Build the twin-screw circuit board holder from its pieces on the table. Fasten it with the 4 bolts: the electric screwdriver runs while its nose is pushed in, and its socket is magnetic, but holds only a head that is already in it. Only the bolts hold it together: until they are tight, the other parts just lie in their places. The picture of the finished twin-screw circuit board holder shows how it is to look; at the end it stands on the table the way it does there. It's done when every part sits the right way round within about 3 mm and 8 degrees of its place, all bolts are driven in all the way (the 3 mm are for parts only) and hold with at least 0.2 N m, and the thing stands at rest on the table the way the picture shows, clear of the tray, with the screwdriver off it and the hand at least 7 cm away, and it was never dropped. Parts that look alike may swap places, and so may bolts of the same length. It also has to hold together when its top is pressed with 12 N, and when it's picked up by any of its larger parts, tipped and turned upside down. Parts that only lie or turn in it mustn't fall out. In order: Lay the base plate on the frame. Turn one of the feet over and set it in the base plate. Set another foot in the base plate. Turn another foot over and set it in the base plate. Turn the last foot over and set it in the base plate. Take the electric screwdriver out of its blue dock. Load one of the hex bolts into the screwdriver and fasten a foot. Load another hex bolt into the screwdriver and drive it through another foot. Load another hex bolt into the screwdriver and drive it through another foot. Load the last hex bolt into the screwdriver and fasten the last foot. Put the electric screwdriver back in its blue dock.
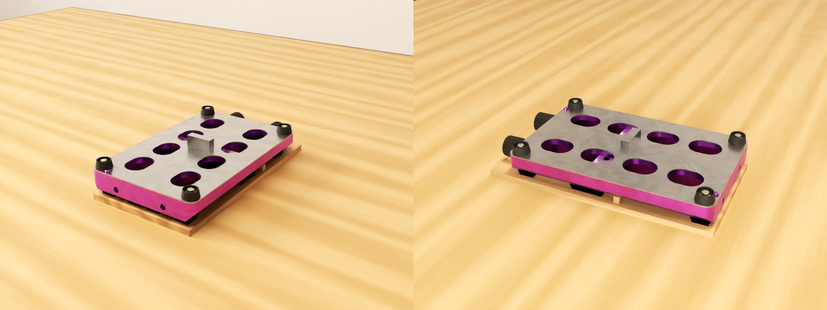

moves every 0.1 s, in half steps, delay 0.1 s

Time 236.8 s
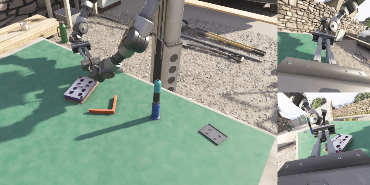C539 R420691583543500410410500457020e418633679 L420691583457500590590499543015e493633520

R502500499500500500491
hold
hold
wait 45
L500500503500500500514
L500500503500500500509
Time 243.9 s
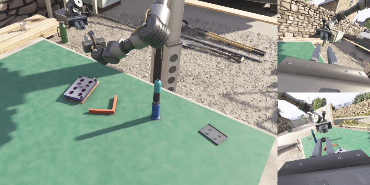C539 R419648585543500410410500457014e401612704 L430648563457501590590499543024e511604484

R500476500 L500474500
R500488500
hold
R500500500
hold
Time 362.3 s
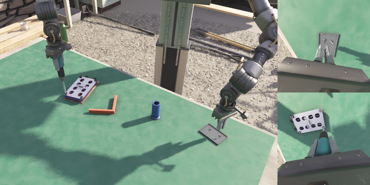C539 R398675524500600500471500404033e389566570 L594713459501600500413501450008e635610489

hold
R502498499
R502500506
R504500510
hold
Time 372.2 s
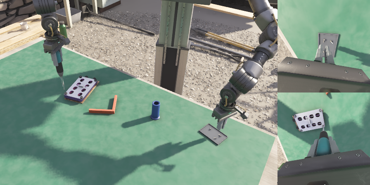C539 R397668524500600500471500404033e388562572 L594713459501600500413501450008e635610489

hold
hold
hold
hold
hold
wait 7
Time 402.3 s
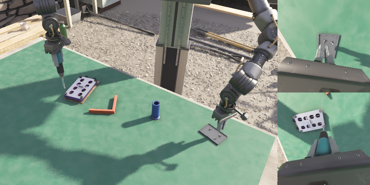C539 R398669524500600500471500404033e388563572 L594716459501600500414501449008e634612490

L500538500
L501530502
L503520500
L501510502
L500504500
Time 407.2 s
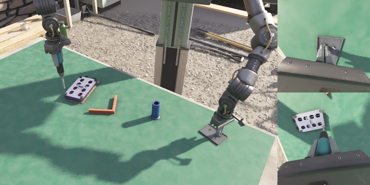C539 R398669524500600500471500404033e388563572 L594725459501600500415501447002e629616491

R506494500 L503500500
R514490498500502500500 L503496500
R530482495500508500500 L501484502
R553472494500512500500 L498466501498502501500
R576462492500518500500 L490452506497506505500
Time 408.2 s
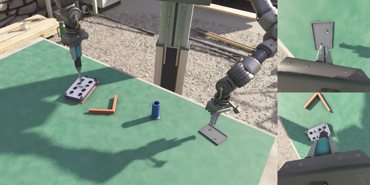C539 R425656521499600500450499413033e390560563 L583711465488599492408485464002e641612492

R611472491502526499500 L399470561468546530500e528510532
R613474489500526500500 L398476563465544530500
R616474487499526498500 L398482563461544529500
R617478488500526500500e574474396 L396488564459544526500
R620482488502526499500e587468392 L396490564456542525500
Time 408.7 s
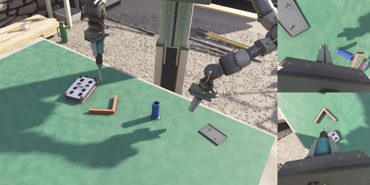C539 R453650518500600500433499426033e401558543 L558704480459588476409459508002e647616500

R617490488500526500500 L398490563454538524500
R613496489500526500500 L399490564450536522500
R601500491500522500500 L398488565446534520500
R583502494500518500500e578504443 L398492565445532519500
R558504497499514498500 L398496565444528517500e424568556
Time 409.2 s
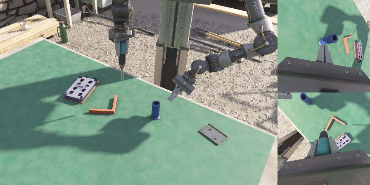C539 R479649515499600500419499441033e423555519 L533702496435566462426456552002e639629511

R534502497 L398500565442526516500
R514498498 L399502564439522516500
L401510566441520514500
L402510561442516513500
L404508552447514512500
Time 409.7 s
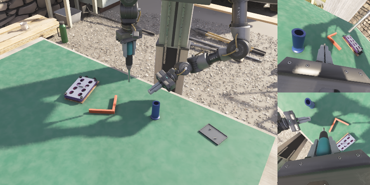C539 R486650515500600499416499445033e431556514 L509702511419535453445480581002e618644526

L411506532457508508500
L424506510473504505500
L437504491486502502500
L450502482
L466500482
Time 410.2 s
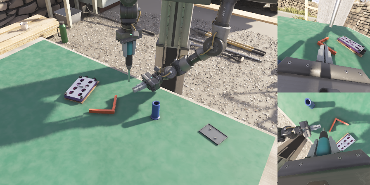C539 R486650515500600499416499445033e431555514 L489704515415517451450500587002e592649541

L482500489
L495500497
hold
L498500501
hold
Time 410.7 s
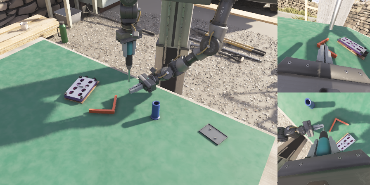C539 R486650515500600499416499445033e431556514 L486704514415518451450500587002e589648541

L500500500
hold
hold
hold
hold
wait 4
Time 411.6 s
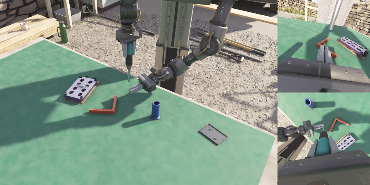C539 R486650515500600499416499445033e431556514 L486704514415518451450500587002e589648541

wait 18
R502504499
R502514499
R504528499
R504536499500502500500
R504540499
R502534499
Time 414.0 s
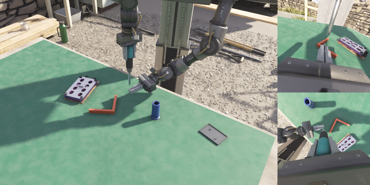C539 R486655514499600500416499446033e432560514 L486704514415518451450500587002e589648541

R500524500
R500516500
R500508500
hold
R500500500
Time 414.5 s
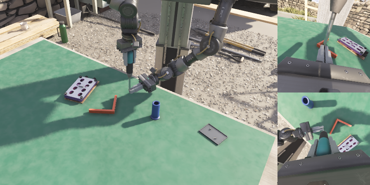C539 R486661514500600500416499446033e432566514 L486704514415518451450500587002e589648541

R499500498
R498500504
R498498510
R507498508
R511498498
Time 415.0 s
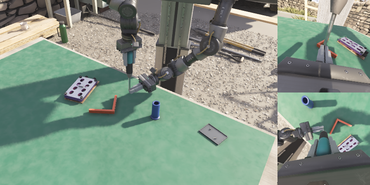C539 R486661514500600499416499446033e432566514 L486704514415518451450500587002e589648541

R505498490
R492498491
R489500502
R495500512 L498498501
R506500510
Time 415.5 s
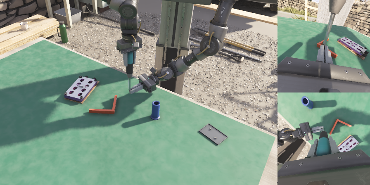C539 R486661513500600500416499446033e432566514 L486704513415518451450500587002e589648541

R513500499
R506500492
R495500491
R490500501
R495500510 L497498503498500501500
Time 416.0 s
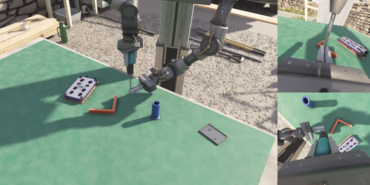C539 R487661514500600500416500446033e432566514 L486704513415518451450500587002e589648541

R504500507e510496494 L500498503
R510500499
R508500493
R498500494
R493500501
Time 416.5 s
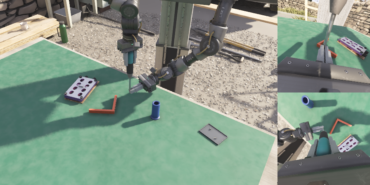C539 R487661514499600500416499446033e433565513 L486704513415518450450500586002e589649541

R494500508
R502500506
R508500501501502502500
R507500496503520500500
R500500497502542499500
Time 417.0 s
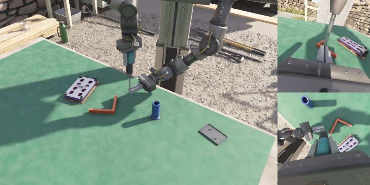C539 R487661514499600500415499447033e433566513 L486704514415518451450500586002e589649541

R496500501499556498500
R495500504499558498500
R500500503500556500500
R503498500500556500500
R504498499500556500500e502498499
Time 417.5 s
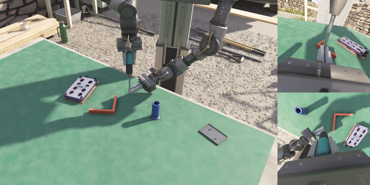C539 R486662514500600499401500485033e432567514 L486704514415517451450500587002e589649541

R502498499500556500500 Le496498498
R500498500500558500500
R498496501500558500500
R501498502500556500500
R501496502500556500500
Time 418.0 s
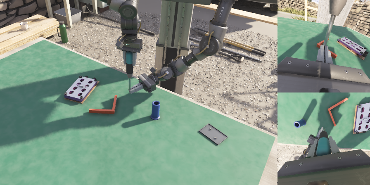C539 R486662514500600500406500533033e432568514 L486704514415517451450500587002e589648540

R503498500500556500500e503494497
R502498499500556500500e508480493
R500498500500556500500
R500496500500558500500e505490496
R501498502500558500500 Le497496503
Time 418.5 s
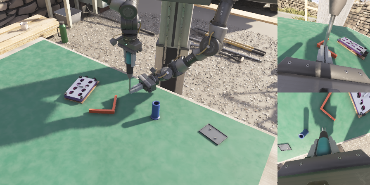C539 R487662514500600500431500573033e433566514 L486704514415517451450500587001e589649540

R501498502500554500500
R500496500500536500500
R498502501
hold
hold
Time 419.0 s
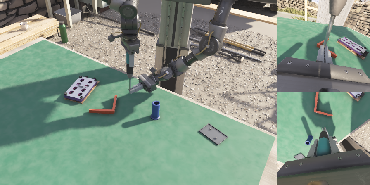C539 R487662514500600500461500592033e432566514 L486704514415517451450500587001e589648540

hold
hold
R501498502
hold
hold
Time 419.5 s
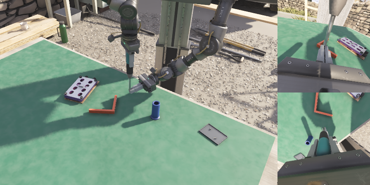C539 R487662514500600500461500592033e432566514 L486704514415517451450500587001e589648540

hold
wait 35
L500500500500500500514
L500500500500500500508
hold
hold
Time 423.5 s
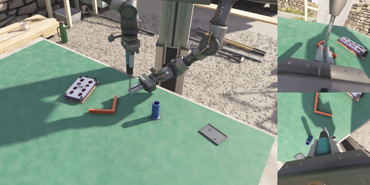C539 R487662514500600500461500592033e433566514 L486704514415517451450500587014e589648540

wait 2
L501500502
L505500503
R500494500 L515500508
R501492502 L529500518
R498488501 L546500526
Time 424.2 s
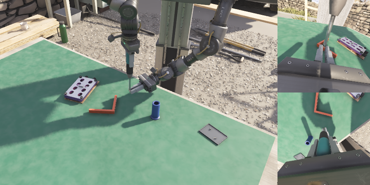C539 R487662514500600500461500592033e433566514 L488704514415517451450500586008e591649540

R492488499 L566500533503500497500
R478486496 L582496530507500496500
R455486491 L590494512516498491500
R433486487 L592494486525496486500
R409486484 L593492461534494478500
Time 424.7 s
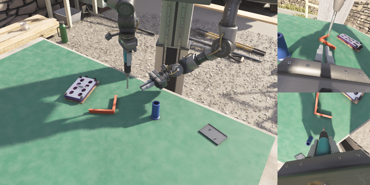C539 R481659513500600500461500592033e425563518 L506703520416525451449496586008e612648534

R396488484 L593490445540492476500
R391490494e421480571 L592490438543490473500e594440410
R394496510 L595494438544488472500
R400500531 L598500436543486470500
R407506549 L599506437542484469500
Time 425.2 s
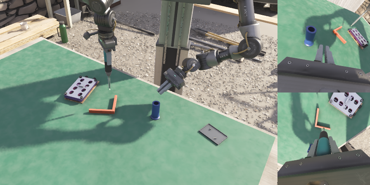C539 R458657512500600500461500592033e409560532 L526701508427555458441481578008e631637518

R415510567 L599510437540482467500
R427514577e444504594 L599510437539480469500
R440516587 L601514436538478467500
R457518596 L604516436538478464500e511432437
R474522605 L604520436537476463500
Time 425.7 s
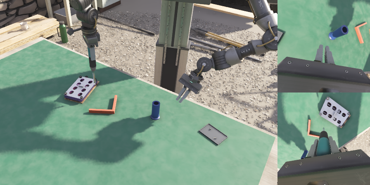C539 R439660527500600500461500592033e394561555 L550703493451582471424476560008e645619503

R487522604 L605522435535474461500
R496522596 L605526438532474461500
R502520581 L602528440531474462500
R505514557 L590530448528476465500
R503506534 L574528454523480469500
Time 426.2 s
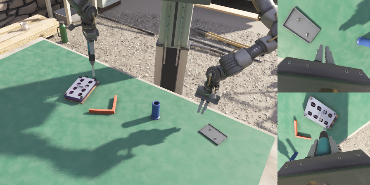C539 R435667552500600500461500592033e387567577 L578709477485599491407490535008e641608490

R502500514502500499500 L552522468516486476500
L531514481508490485500
R500498500
L504502499
L500500500502500499500
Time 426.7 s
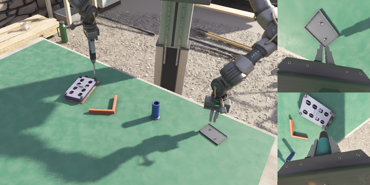C539 R435667555500600501461500592033e387567578 L587713471500600499403500526008e635608488

hold
L500500500
hold
hold
hold
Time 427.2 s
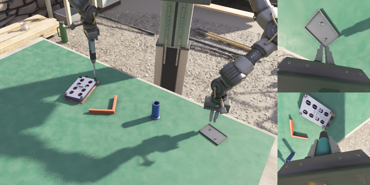C539 R435668555500600501461500592033e387568578 L587713471500600500403500526008e635608488

hold
hold
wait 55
R500500500
R500506500
R500514500
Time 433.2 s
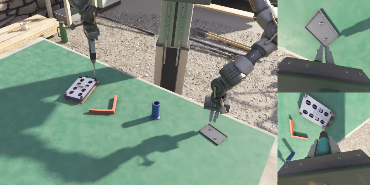C539 R435668555500600500461500592033e387568578 L587713471500600500403500526008e635608488

R500522500
R500526500
R501524502
R501518502
R500512500
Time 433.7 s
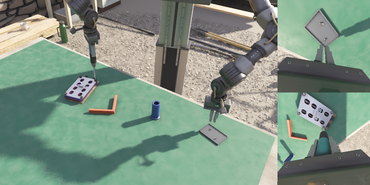C539 R435674555500600501461500592033e387571577 L587713471500600500403500526008e635608488

R502506499
R502502499
hold
R500500500
hold
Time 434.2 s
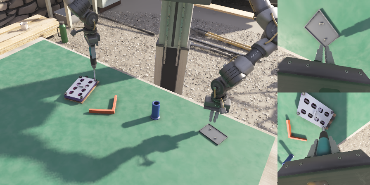C539 R435675555500600501461500592033e388572577 L587713471500600500403500526008e635608488

R501498502
hold
hold
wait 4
R500498503
R500500503
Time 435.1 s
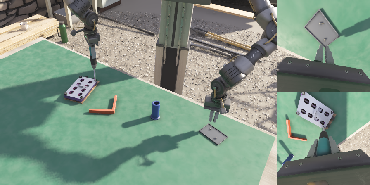C539 R435676555500600500461500592033e388572577 L587713471500600500403500526008e635608488

hold
R500500500
R502500499
R502500496
R503500495
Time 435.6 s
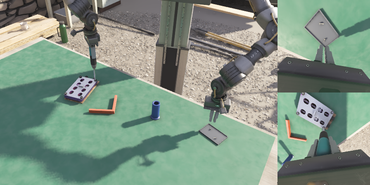C539 R435676555500600500461500592033e388572577 L587713471500600500403500526008e635608488

hold
R501498502
R498498507
R498498510
hold
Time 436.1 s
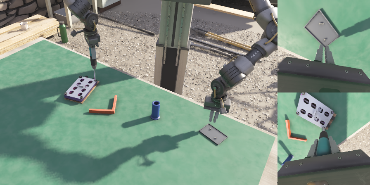C539 R435676555500600501461499592033e388573577 L587713471500600500403500526008e635608488

R500500503
R502500496
R503500492
R503500492
R502500496
